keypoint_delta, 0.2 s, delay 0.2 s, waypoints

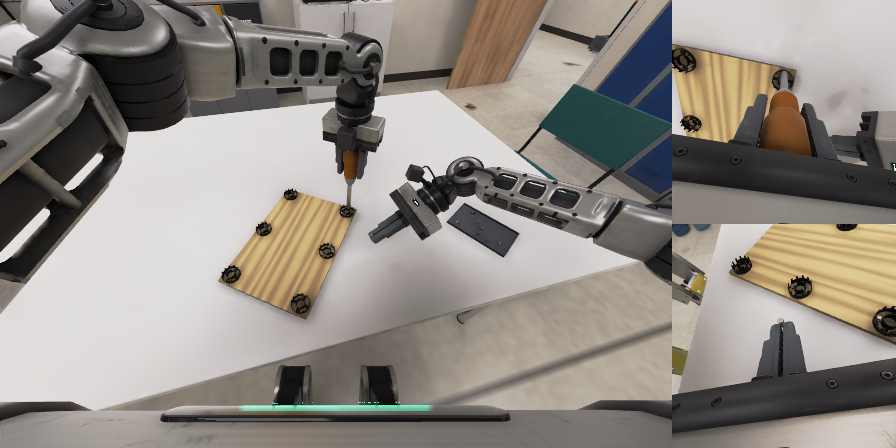R 88 403 282, -78 56 -28, -33 0 94, 2. L 33 326 411, 0 100 -1, 92 0 -39, 37. Base. Head 0 52. Camera 467, 0 79 62, 100 0 0

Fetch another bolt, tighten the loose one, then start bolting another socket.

R500500501498501504501501495 L500506500491499504509499497 B500500500 E500499
